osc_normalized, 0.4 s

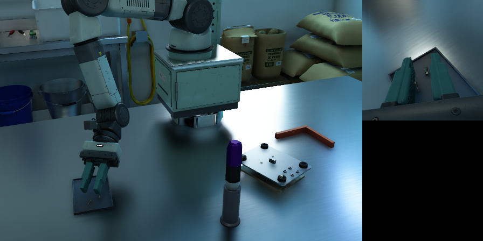R 368 -438 802, 77 -44 -46, -49 -87 -1, 24. Camera 1160 -483 1364, -84 30 -44, 34 94 -1

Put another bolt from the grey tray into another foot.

[-0.004, -0.019, -0.014, -0.021, -0.013, -0.060, 0.49]
